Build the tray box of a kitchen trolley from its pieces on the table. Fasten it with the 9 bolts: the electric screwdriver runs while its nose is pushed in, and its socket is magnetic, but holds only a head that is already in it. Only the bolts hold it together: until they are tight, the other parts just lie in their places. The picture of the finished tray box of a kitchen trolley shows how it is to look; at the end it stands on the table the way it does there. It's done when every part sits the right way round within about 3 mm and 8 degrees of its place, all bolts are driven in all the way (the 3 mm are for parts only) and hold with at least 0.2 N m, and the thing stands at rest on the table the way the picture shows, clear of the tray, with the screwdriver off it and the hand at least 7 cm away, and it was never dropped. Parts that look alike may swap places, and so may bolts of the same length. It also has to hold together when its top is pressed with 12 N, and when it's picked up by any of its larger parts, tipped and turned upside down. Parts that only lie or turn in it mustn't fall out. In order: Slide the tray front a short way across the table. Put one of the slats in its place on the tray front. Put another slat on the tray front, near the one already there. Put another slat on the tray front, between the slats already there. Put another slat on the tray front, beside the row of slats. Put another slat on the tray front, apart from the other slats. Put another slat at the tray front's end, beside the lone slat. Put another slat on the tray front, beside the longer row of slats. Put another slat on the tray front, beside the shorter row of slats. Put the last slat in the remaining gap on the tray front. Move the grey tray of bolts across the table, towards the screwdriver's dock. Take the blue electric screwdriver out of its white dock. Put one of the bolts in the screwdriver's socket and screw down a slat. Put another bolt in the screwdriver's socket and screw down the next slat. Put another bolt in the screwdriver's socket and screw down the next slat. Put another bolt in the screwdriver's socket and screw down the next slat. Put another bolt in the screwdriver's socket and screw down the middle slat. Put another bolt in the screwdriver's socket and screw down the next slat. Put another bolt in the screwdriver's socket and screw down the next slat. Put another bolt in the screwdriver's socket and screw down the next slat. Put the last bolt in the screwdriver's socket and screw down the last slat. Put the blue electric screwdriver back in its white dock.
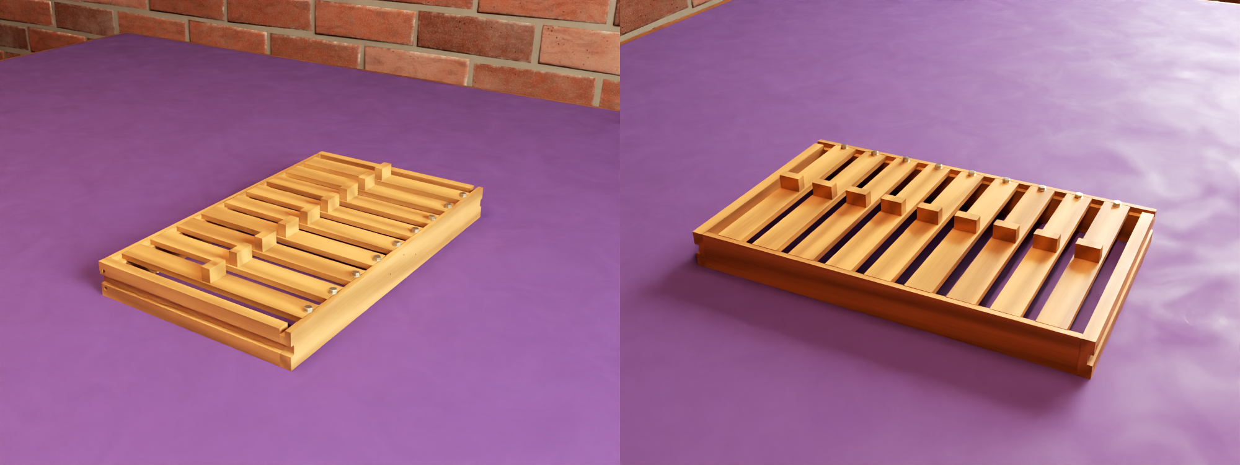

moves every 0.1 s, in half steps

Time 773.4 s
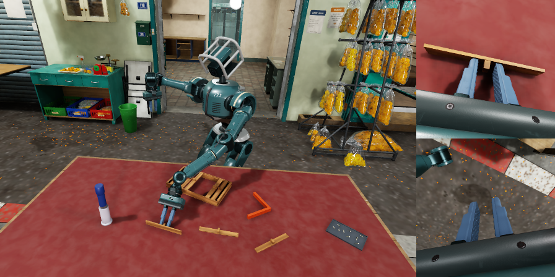C528 R413649628499600502418501443020e407620698 L459719445478566429405503532024e525656529

hold
L500500500500500500476
hold
hold
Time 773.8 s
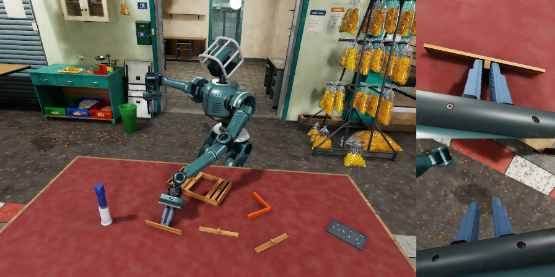C528 R413649628499600502418501443020e407620698 L459719445478566429405503532008e525656529

hold
hold
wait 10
L500496500
L499490502
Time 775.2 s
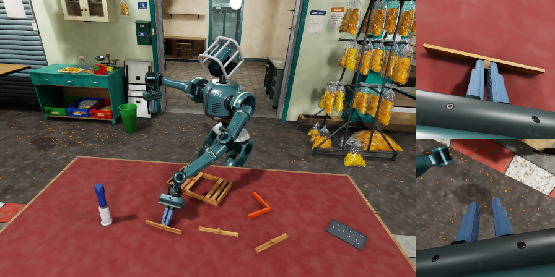C528 R413649628499600502418501443020e407620698 L459718445478566429405503532007e525656528

L502474504499502497500
L504454508500504493500
L510436514500504486500
L513424523500508478500
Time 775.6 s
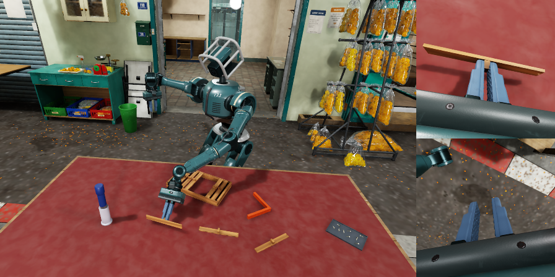C528 R413649628499600502418501443020e407620698 L460709447480567429406508534007e531650524

L519424537503512468500e536444476
L526430551505516457500
L532442563506522448500
L535452572508526442500
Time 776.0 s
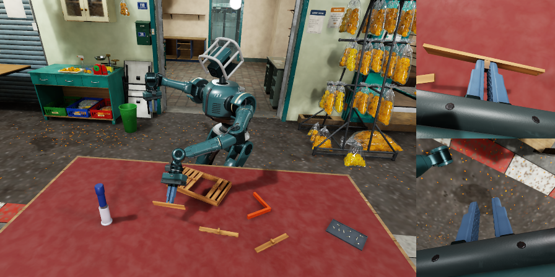C528 R413649628499600502418501443020e407621698 L465694457492573432417534545007e538639520

L538466576513528439500
L536474578516530438500
L536482578518532437500
L538490579522532440500
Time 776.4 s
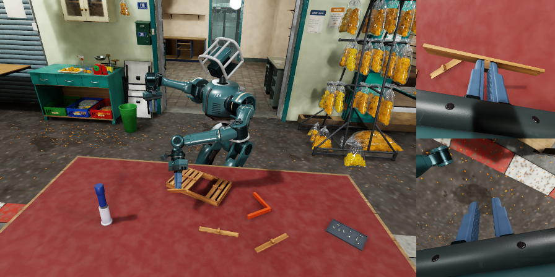C528 R413649628499600502418501443020e407621698 L474686473512578439451558565007e540632519

L538498579526532440500
L539504577528532441500
L539510577530534445500
L537516581533534448500
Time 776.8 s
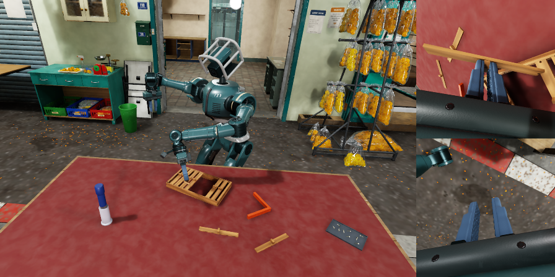C528 R413649628499600503418501443020e407621698 L482686489531580449494555583007e538629520

L537524581538534448500e479494505
Re500500500 L536532582541534450500e473484508
L534538581540532455500e469480510
L534542579541530458500e468486512
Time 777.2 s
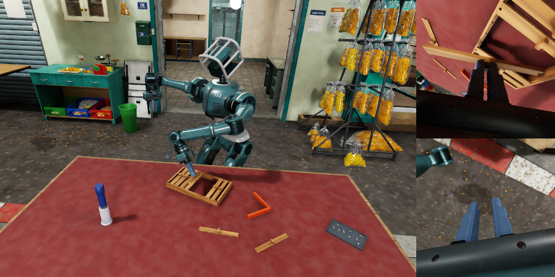C528 R413649628499600503418501443020e407621698 L490691505549578461532526591007e533627521

L528540565538526465500e470494511
L521542548529518476500
L512532528519510486500
L508522513509504494500
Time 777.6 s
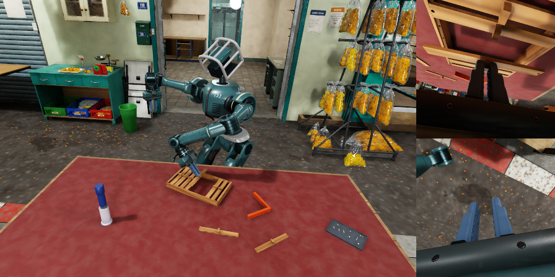C528 R413649628499600502418501443020e407621698 L494699516559575470547499588007e529628523

L505514503
L500506500500500500500
hold
hold
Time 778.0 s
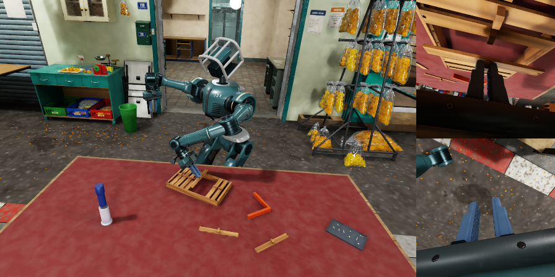C528 R413649628499600502418501443020e407621698 L494701516559575470547497588007e529629523

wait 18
L500494500499498502500
L500486500495492507500
L500476500492480516500
L502468501489468524500
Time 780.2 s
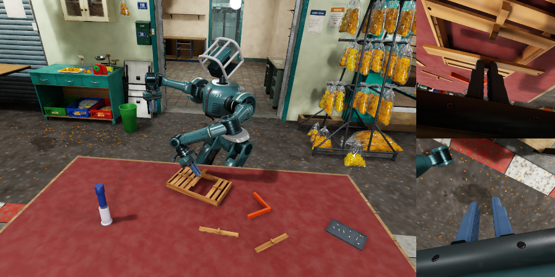C528 R413649628499600502418501443020e407621698 L494698516557577472541503591007e531627522

L502468501486458531500
L500474500485452536500
L501480498485446536500
L501486498488444535500e550488490
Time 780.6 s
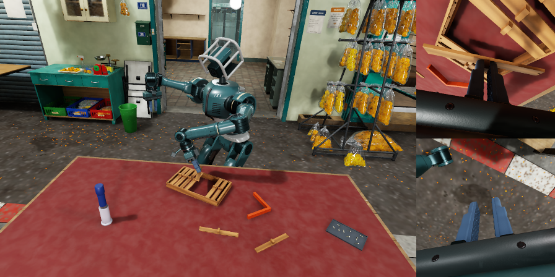C528 R413649628499600502418501443020e407621698 L495693517544588480505520598007e542624519

L500494500491442535500
L500500500492440533500
L500504500496440531500
L500506500499440530500
